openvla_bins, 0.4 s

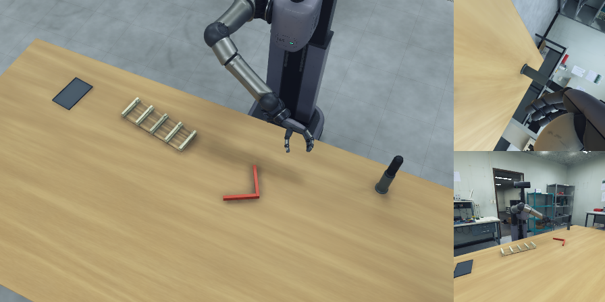R 254 -7 1680, 5 100 -7, 99 -4 9, 60, tips 13 3 104, 17 76 105, 3 76 105, -11 76 102. Base. Camera 1552, -1 -53 -85

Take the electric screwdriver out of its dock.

128 128 128 128 128 128 189 128 128 128 128 128 128 128 128 128 128 128 128 98 208 128
